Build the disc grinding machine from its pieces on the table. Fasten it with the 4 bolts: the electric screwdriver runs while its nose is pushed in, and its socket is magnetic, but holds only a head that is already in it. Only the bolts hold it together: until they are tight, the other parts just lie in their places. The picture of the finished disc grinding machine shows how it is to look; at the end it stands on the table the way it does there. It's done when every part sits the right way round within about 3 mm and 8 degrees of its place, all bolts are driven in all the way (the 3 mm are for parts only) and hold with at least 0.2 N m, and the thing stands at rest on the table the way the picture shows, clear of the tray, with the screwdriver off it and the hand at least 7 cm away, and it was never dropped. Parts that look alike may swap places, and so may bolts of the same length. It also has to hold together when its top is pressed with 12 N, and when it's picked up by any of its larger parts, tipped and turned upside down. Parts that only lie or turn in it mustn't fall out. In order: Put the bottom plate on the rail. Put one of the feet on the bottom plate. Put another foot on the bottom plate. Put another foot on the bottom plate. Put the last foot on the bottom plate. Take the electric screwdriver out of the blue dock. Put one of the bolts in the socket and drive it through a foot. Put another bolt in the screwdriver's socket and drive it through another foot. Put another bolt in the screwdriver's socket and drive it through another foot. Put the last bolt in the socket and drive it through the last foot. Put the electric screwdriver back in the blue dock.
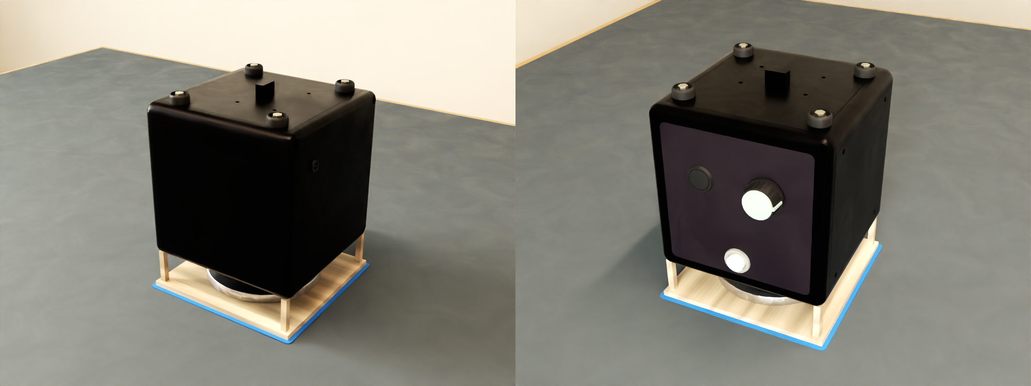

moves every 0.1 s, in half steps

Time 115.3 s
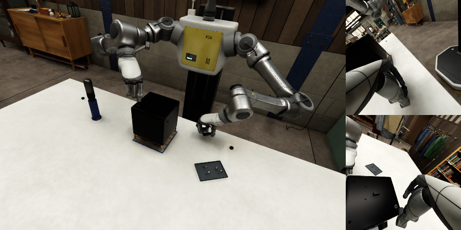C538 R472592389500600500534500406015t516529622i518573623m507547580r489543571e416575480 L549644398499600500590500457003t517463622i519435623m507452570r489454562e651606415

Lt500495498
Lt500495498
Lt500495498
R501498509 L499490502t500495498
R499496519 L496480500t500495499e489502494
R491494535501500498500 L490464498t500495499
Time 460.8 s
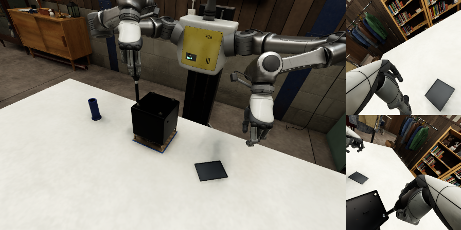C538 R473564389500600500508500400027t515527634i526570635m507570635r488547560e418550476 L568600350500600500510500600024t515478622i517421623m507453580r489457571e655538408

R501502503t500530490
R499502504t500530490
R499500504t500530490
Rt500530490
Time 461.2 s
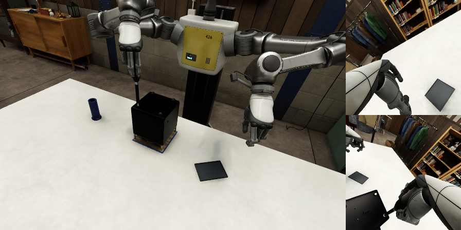C538 R473565389500600500508500400027t515527634i526570635m507570635r488547560e418551476 L568600350500600500510500600024t515478622i517421623m507453580r489457571e655538408

Rt500530490
Rt500530490
Rt500530490
Rt500530490
Rt500530490
Rt500530490
Rt500530490
Rt500530490
Rt500530490
Rt500530490
Rt500530490
Rt500530490
Rt500530490
Rt500530490
Rt500530490
Rt500530490
Rt500530490
Rt500530490
Rt500530490
Rt500530490
Rt500530490
Rt500530490
Rt500530490
Rt499530490
R499496502t499530490
R497496501t499530490
R497496501t499530490
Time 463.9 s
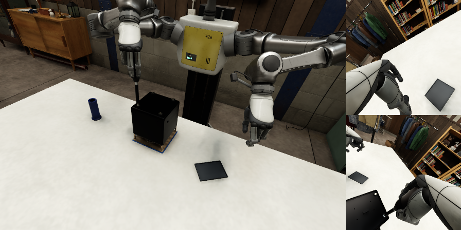C538 R473565389500600500508500400027t515527634i526570635m507570635r488547560e418551476 L568600350500600500510500600024t515478622i517421623m507453580r489457571e655538408

Rt499530490
Rt499530490
Rt499530490
Rt499530490
Rt499530490
Rt499530490
Rt499530490
Rt499530490
Rt499530490
Rt499530490
Rt499530490
Rt499530490
Rt499530490
Rt499530490
Rt499530490
Rt499530490
Rt499530490
Rt499530490
Rt499530490
Rt499530490
Rt499530490
Rt499530490
Rt499530490
Rt499530490
Rt499530490
Rt499530490
R501496503t499530490
R501498503t499530490
Rt499530490
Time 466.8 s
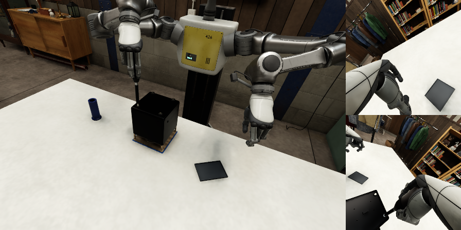C538 R473565389499600500508500400027t515527634i526570635m507570635r488547560e418551476 L568600350500600500510500600024t515478622i517421623m507453580r489457571e655538408

R500500504t499530490
R500500504t499530490
Rt499530490
Rt499530490
Rt499530490
Rt499530490
Rt499530490
Rt499530490
Rt499530490
Rt499530490
Rt499530490
Rt499530490
Rt499530490
Rt499530490
Rt499530490
Rt499530490
Rt499530490
Rt499530490
Rt499530490
Rt499530490
Rt499530490
Rt499530490
Rt499530490
Rt499530490
Rt499530490
Rt499530490
Rt499530490
Rt499530490
R499500504t499530490
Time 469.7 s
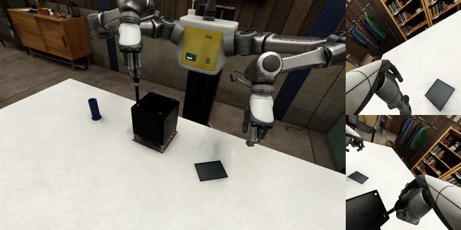C538 R473566389500600500508500400027t515527634i526570635m507570635r488547560e418551476 L568600350500600500510500600024t515478622i517421623m507453580r489457571e655538408

R499502504t498530490
R499504502t498530490
R499502502t498530490
R500504504t498530490
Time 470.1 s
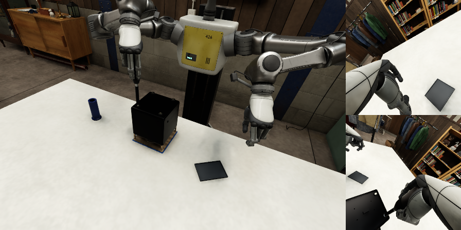C538 R473566389499600500508500400027t515527634i526570635m507570635r488547560e418552476 L568600351500600500510500600024t515478622i517421623m507453580r489457571e655538408

Rt498530490
R499504502t498530490
Rt498530490
R499506502t498530490
Rt498530490
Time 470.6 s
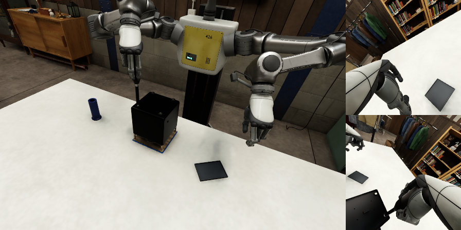C538 R473567389499600500508500400027t515527634i526569635m507570635r488547560e418552476 L568600351500600500510500600024t515478622i517421623m507453580r489457571e655538408

Rt498530490
R499504504t498530490
R499504504t498530490
R499506504t498530490
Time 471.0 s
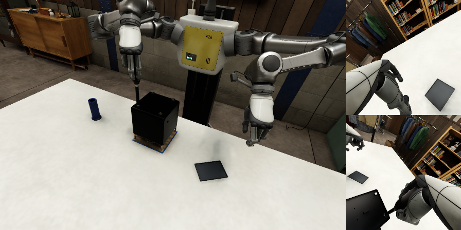C538 R473567389499600500508500400027t515527634i526570635m507570635r488547560e418552476 L568600351500600500510500600024t515478622i517421623m507453580r489457571e655538408

Rt498530490
Rt498530490
Rt498530490
R499506502t498530490
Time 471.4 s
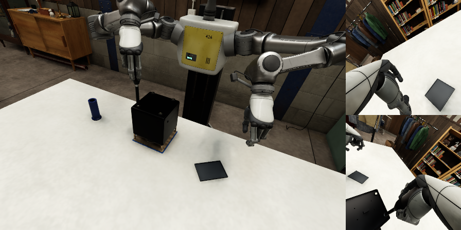C538 R473567389499600500508500400027t515527634i526570635m507570635r488547560e418553476 L568600351500600500510500600024t515478622i517421623m507453580r489457571e655538408

Rt498530490
R499506504t498530490
R499506504t498530490
Rt498530490
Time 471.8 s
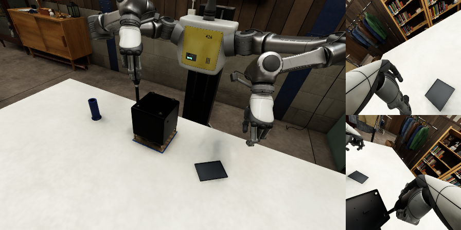C538 R473568389499600500508500400027t515527634i526570635m507570635r488547560e418553476 L568600351500600500510500600024t515478622i517421623m507453580r489457571e655538408

R499506502t498530490
Rt498530490
R499506504t498530490
R499506504t498530490
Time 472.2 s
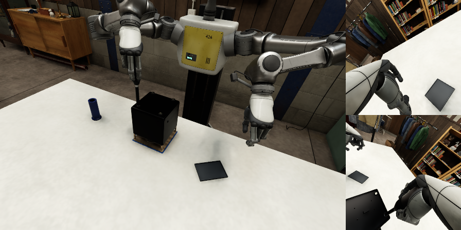C538 R473568389499600500508500400027t515527634i526570635m507570635r488547560e418553476 L568600351500600500510500600024t515478622i517421623m507453580r489457571e655538408

Rt498530490
Rt498530490
R499508504t498530490
Rt498530490
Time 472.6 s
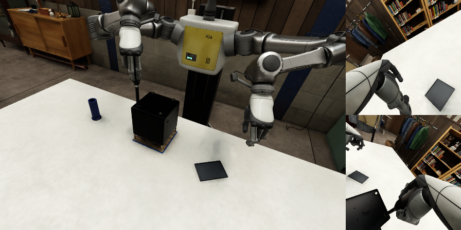C538 R473568389499600500508500400026t515527634i526570635m507570635r488547560e418553476 L568600351500600500510500600024t515478622i517421623m507453580r489457571e655538408

R499506502t498530490
Rt498530490
Rt498530490
Rt498530490
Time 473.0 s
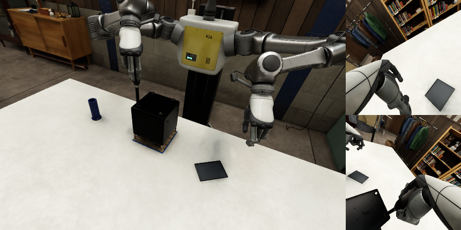C538 R473568389499600500508500400026t515527634i526569635m507570635r488547560e418553476 L568600351500600500510500600024t515478622i517421623m507453580r489457571e655538408

Rt498530490
R499506504t498530490
Rt498530490
Rt498530490
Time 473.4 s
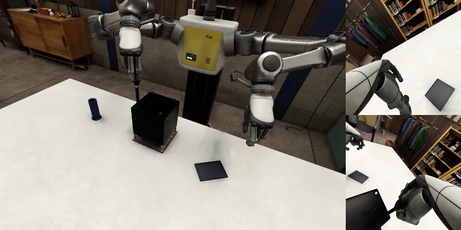C538 R473568389499600500508500400026t515527634i526570635m507570635r488547560e418553476 L568600351500600500510500600024t515478622i517421623m507453580r489457571e655538408

Rt498530490
Rt498530490
R499506504t498530490
Rt498530490
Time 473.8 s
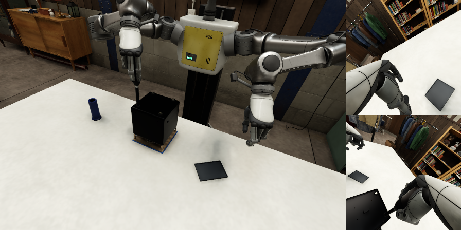C538 R473568389499600500508500400026t515527634i526570635m507570635r488547560e418553476 L568600351500600500510500600024t515478622i517421623m507453580r489457571e655538408

R499506502t498530490
Rt498530490
R499508504t498530490
R499506504t498530490
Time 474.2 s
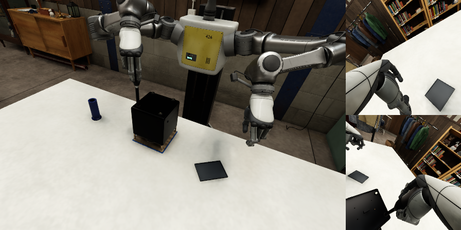C538 R473569389499600500508500400026t515527634i526570635m507570635r488547560e418553476 L568600351500600500510500600024t515478622i517421623m507453580r489457571e655538408

Rt498530490
R499506502t498530490
Rt498530490
Rt498530490
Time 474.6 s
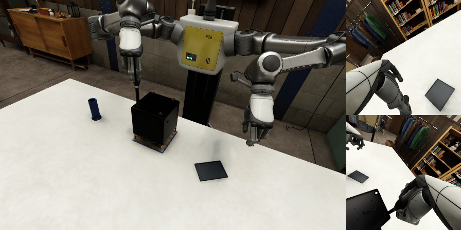C538 R473569389499600500508500400026t515527634i526569635m507570635r488547560e418554476 L568600351500600500510500600024t515478622i517421623m507453580r489457571e655538408

R499506504t498530490
Rt498530490
R499508504500500500500t498530490
Rt498530490i498489497
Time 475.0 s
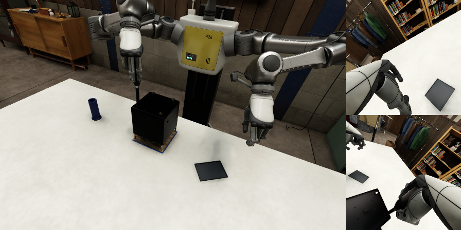C538 R474569389499600500508500400027t515527634i526569635m507570635r488547560e418554476 L568600351500600500510500600024t515478622i517421623m507453580r489457571e655538408

Rt498530490
R497506501500500500500t498530490i498488496
Rt498530490
Rt498530490
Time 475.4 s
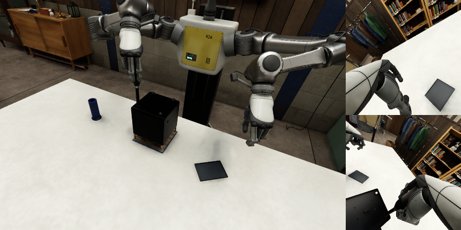C538 R473569389499600500508500400026t515527634i527569635m507570635r488547560e418554476 L568600351500600500510500600024t515478622i517421623m507453580r489457571e655538408

Rt498530490
Rt498530490e528586466
R499504504t498530490
R497504501t498530490
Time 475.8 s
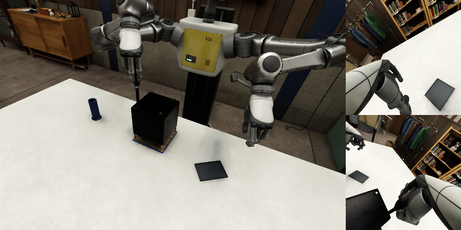C538 R473569389499600500509500400027t515527634i527569635m507570635r488547560e421564472 L568600350500600500510500600024t515478622i517421623m507453580r489457571e655540409

R499494504t498530490
R500492504t498530490
R499484502t498530490
R499470502t498530490
